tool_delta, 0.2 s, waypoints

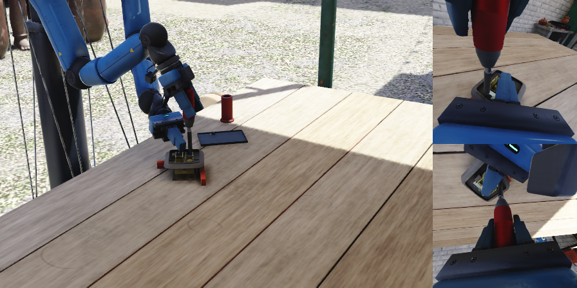R -73 560 1548, 45 87 -19, 41 -1 91, 38. L -111 654 1531, 44 27 -85, -89 0 -46, 0. Base. Camera 740, -1 39 92, 100 2 0

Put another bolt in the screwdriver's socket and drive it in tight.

R500500499501500501490 L500500500 B500500500
